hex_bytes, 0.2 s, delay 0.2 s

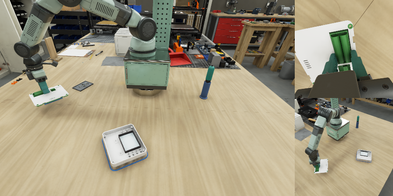R -545 442 703, -1 100 1, -69 -1 72, 33. Camera 534, 1 57 82, 100 -2 0

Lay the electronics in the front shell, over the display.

8A75BC80E80B7F26C4C02
